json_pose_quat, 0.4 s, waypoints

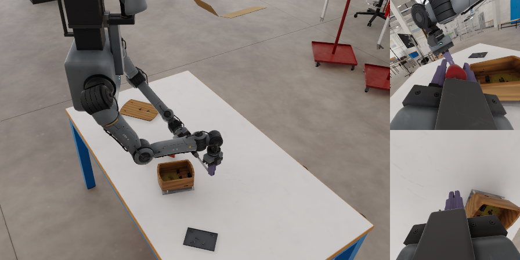R 534 -156 881, -4 -12 -99, -81 -58 10, 2. L 427 -8 932, 35 -93 11, -78 -35 -52, 39. Base. Camera 326 -1477 2277, 7 76 -64, 100 -7 3
{"right": {"position": [0.534, -0.156, 0.881], "rotation": [0.061, 0.890, -0.452, 0.010], "gripper": 0.002}, "left": {"position": [0.427, -0.008, 0.932], "rotation": [0.243, 0.426, -0.516, 0.702], "gripper": 0.039}, "base": [0.000, 0.000, 0.000]}

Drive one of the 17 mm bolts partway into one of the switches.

{"right": {"position": [0.533, -0.157, 0.881], "rotation": [0.061, 0.890, -0.452, 0.009], "gripper": 0.000}, "left": {"position": [0.428, -0.009, 0.933], "rotation": [0.241, 0.426, -0.514, 0.705], "gripper": 0.000}}
